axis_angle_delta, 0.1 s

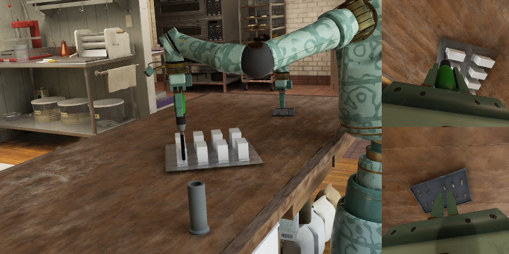R 505 -380 37, -1 0 -100, 19 -98 0, 9. L 535 447 189, 0 0 -100, 57 -82 0, 34. Base. Camera -202 1546 476, 52 -82 -25, -85 -52 -7

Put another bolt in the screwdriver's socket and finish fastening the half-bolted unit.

right position: 0.0 0.0 0.0; gripper: 1.0
left position: 0.0 0.0 0.1; gripper: 0.1
